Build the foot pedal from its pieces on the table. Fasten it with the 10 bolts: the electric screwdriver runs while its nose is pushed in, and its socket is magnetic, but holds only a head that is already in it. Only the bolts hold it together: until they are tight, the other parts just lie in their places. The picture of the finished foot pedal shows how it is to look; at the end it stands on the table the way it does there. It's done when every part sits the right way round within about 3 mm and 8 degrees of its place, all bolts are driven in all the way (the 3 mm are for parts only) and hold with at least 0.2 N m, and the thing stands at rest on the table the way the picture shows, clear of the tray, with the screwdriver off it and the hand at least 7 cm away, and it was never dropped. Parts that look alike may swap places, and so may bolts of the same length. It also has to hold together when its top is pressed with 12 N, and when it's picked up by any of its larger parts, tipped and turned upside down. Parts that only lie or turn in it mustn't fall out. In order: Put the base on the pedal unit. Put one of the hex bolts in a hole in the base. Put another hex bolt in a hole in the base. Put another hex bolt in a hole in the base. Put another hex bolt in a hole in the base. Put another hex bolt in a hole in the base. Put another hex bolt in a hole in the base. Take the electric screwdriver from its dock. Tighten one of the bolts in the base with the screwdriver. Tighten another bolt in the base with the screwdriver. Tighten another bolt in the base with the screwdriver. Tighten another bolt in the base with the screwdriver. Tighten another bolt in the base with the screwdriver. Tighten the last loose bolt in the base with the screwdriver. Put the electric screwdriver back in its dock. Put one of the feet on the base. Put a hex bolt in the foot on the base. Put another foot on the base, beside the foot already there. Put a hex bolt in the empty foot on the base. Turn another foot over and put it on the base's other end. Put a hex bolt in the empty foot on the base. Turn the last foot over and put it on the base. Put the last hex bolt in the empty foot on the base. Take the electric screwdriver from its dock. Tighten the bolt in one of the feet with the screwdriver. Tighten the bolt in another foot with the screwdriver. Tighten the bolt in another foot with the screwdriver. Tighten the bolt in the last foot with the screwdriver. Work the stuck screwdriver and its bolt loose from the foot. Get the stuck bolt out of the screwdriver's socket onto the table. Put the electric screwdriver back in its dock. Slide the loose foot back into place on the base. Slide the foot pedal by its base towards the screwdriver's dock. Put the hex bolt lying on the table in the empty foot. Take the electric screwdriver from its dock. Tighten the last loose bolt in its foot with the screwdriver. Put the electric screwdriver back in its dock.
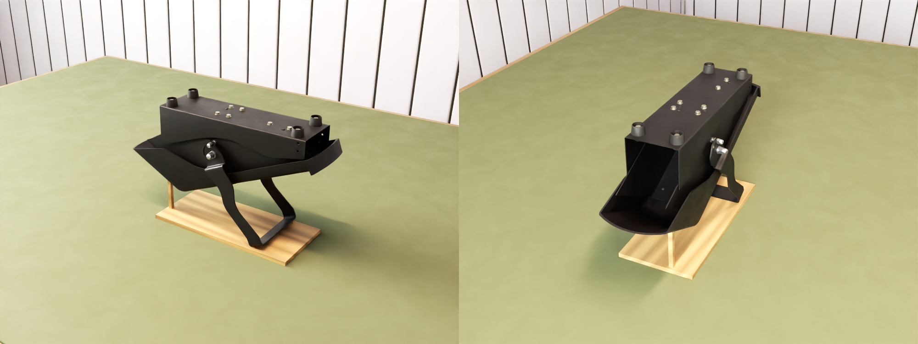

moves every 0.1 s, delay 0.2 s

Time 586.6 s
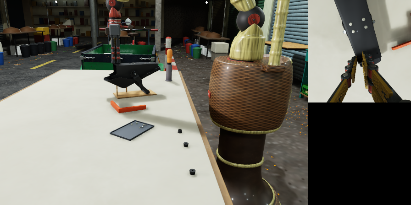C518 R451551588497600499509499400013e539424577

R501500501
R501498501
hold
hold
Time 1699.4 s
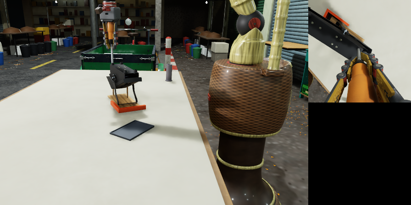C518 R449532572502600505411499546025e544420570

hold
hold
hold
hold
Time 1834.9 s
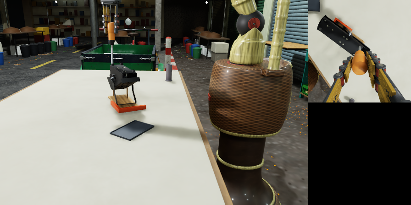C518 R449512574500600494411503546036e550415574

hold
hold
hold
hold
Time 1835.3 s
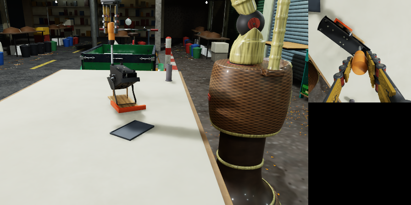C518 R449512574500600493411503546036e550415574

hold
hold
hold
hold
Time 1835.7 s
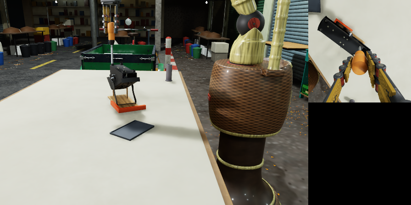C518 R449512574500600493411503546036e550415574

hold
hold
hold
hold
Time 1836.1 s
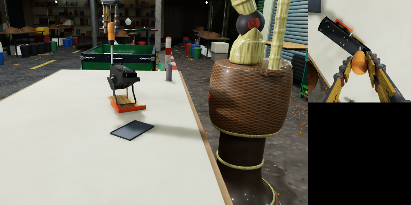C518 R449512574500600493411503546036e550415574

hold
hold
hold
hold
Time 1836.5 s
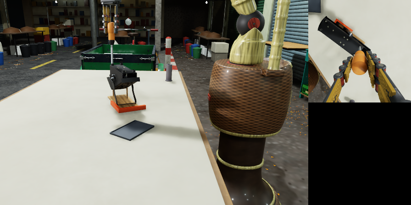C518 R449512574500600492411503546036e550415574

hold
hold
hold
hold
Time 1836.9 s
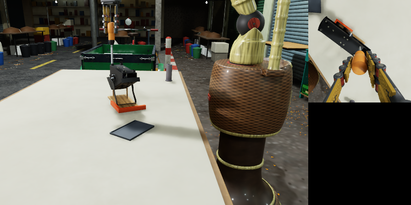C518 R449512574500600492411503546036e550415574

hold
hold
hold
hold
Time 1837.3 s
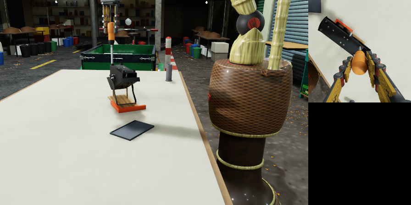C518 R449512574500600492411504546036e550415574

hold
hold
R501498502
R501497501
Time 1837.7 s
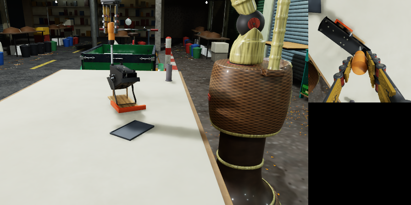C518 R449512574500600492411504546036e550415575

hold
R501496502
hold
hold
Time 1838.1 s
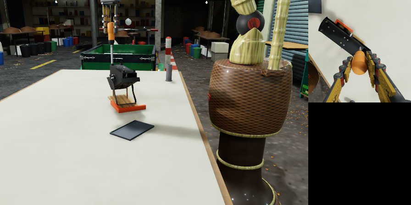C518 R449512574500600492411504546036e549415575

hold
hold
hold
hold
